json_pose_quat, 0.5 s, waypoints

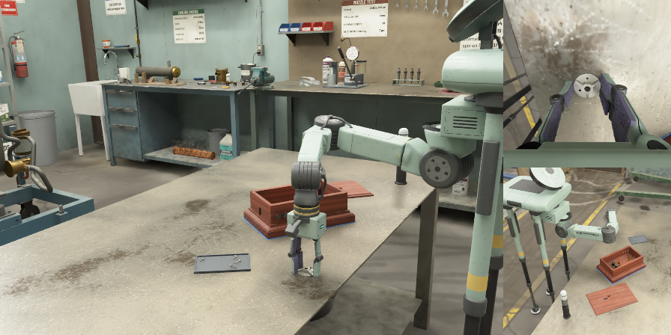R 476 319 778, 0 0 -100, 100 -2 0, 44. Base. Camera -55 1309 1359, 55 -79 -27, -82 -56 -3
{"arm": {"position": [0.476, 0.319, 0.778], "rotation": [0.000, 0.714, 0.700, 0.000], "gripper": 0.044}, "base": [0.000, 0.000, 0.000]}

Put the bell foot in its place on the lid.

{"arm": {"position": [0.481, 0.313, 0.799], "rotation": [0.003, 0.741, 0.671, 0.000], "gripper": 0.035}}
